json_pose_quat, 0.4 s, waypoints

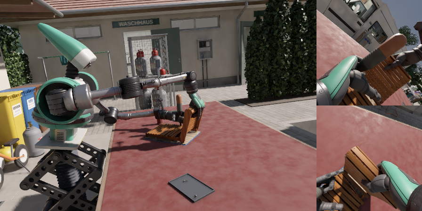R 678 -16 142, -38 31 -87, 79 -38 -48, 0, tips 29 39 123, 20 50 124, 3 47 125, -11 42 119, -27 84 110. L 644 74 102, 12 -99 -8, -99 -12 0, 72, tips 15 12 123, 15 -106 124, 7 -44 74, -10 -40 66, -22 -38 61. Base. Camera 359 -1144 481, 12 97 -22, 99 -14 -9
{"right": {"position": [0.678, -0.016, 0.142], "rotation": [0.239, -0.827, -0.501, 0.086], "gripper": 0.000, "thumb": [0.029, 0.039, 0.123], "index": [0.020, 0.050, 0.124], "middle": [0.003, 0.047, 0.125], "ring": [-0.011, 0.042, 0.119], "little": [-0.027, 0.084, 0.110]}, "left": {"position": [0.644, 0.074, 0.102], "rotation": [0.451, 0.550, -0.487, 0.507], "gripper": 0.072, "thumb": [0.015, 0.012, 0.123], "index": [0.015, -0.106, 0.124], "middle": [0.007, -0.044, 0.074], "ring": [-0.010, -0.040, 0.066], "little": [-0.022, -0.038, 0.061]}, "base": [0.000, 0.000, 0.000]}

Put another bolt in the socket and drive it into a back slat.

{"right": {"position": [0.678, -0.018, 0.142], "rotation": [0.242, -0.828, -0.498, 0.086], "thumb": [0.023, 0.081, 0.099], "index": [0.019, 0.030, 0.113], "middle": [0.005, 0.035, 0.118], "little": [-0.028, 0.085, 0.110]}, "left": {"position": [0.645, 0.075, 0.101], "rotation": [0.449, 0.553, -0.486, 0.506], "thumb": [0.016, 0.012, 0.123], "index": [0.016, -0.106, 0.124], "middle": [0.006, -0.044, 0.075], "little": [-0.021, -0.039, 0.060]}}
